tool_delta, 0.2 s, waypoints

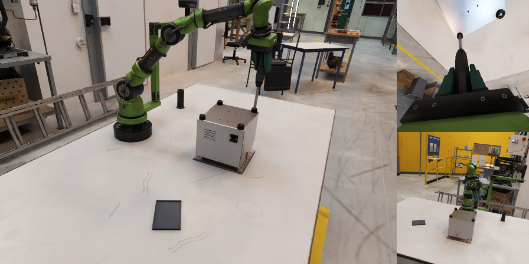R 246 208 978, 24 94 26, -73 0 68, 33. Camera 563, 2 45 90, 100 -5 0

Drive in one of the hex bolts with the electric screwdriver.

R500500502500500500467
